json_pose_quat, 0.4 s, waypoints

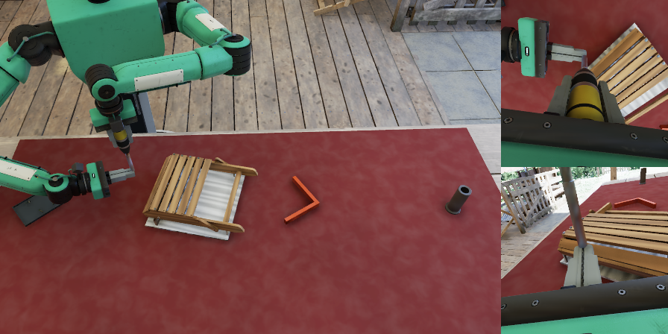R 507 -90 116, 3 99 -11, 100 -3 0, 1. L 507 -82 260, 0 1 -100, 3 100 1, 34. Base. Camera 1401 -94 1136, -58 27 -77, 41 91 1
{"right": {"position": [0.507, -0.090, 0.116], "rotation": [0.466, -0.535, -0.518, -0.478], "gripper": 0.001}, "left": {"position": [0.507, -0.082, 0.260], "rotation": [0.000, -0.015, -1.000, -0.004], "gripper": 0.034}, "base": [0.000, 0.000, 0.000]}

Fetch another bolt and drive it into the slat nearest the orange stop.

{"right": {"position": [0.508, -0.089, 0.116], "rotation": [0.467, -0.535, -0.517, -0.478], "gripper": 0.016}, "left": {"position": [0.507, -0.083, 0.260], "rotation": [0.001, -0.015, -1.000, -0.002], "gripper": 0.000}}
